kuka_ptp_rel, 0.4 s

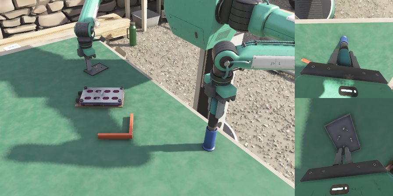R joints 73 65 -96 113 -105 73 -130, 494 -339 785, 1 0 -100, -2 100 0, 8. L joints 95 92 -97 133 88 -88 30, 369 422 935, -1 0 -100, 19 98 0, 34. Torso joints 599. Base. Camera 975 886 1527, -46 -66 -59, -82 57 0

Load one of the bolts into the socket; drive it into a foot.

R: PTP_REL {A1 -0.82, A2 -0.27, A3 -0.35, A4 -0.48, A5 -0.67, A6 -0.84, A7 -0.52}
R: GRIP(9.1)
L: GRIP(23.6)
